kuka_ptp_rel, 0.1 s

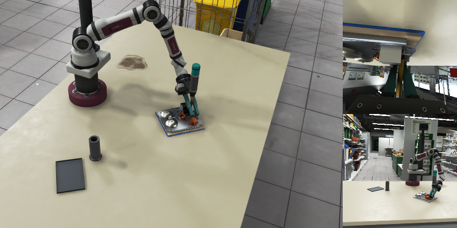R joints -30 60 98 -107 68 136, 493 50 802, 58 -64 -50, 74 67 0, 14. Camera 786 -1160 1820, -24 73 -64, 93 36 7

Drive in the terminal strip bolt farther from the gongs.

PTP_REL {A1 -0.04, A2 0.08, A3 -0.09, A4 0.04, A5 0.02, A6 -0.02}
